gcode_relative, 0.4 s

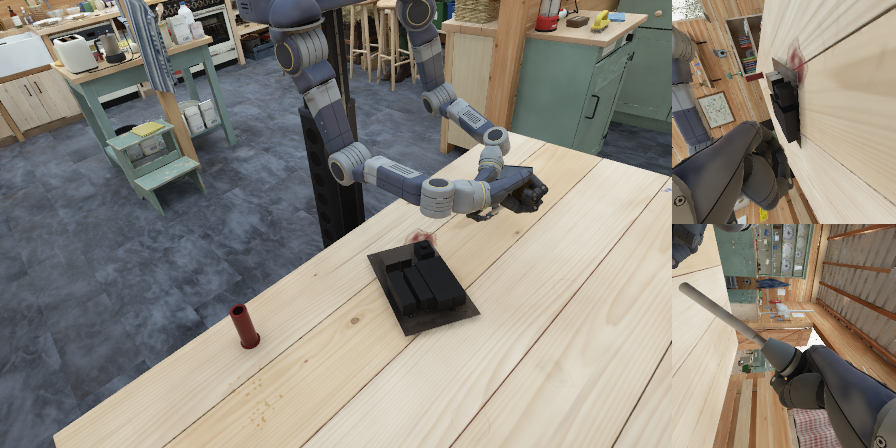R 660 -60 1008, 83 31 -45, -9 89 44, 0, tips 35 64 103, 20 37 69, 6 36 68, -9 33 62, -23 37 54. L 504 4 858, 78 -40 -48, 49 87 8, 0, tips 18 -40 106, 19 -52 108, 7 -45 63, -10 -43 56, -22 -42 51. Base. Camera 912 -796 1562, -63 46 -62, 66 74 -12

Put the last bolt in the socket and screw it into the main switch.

T1 G91 G1 X-11.9 Y12.4 Z-20.8 A-0.1 B0.1 C0.2 S0.0
T2 G91 G1 X1.9 Y-3.1 Z0.5 A-0.1 B-0.5 C0.1 S0.0
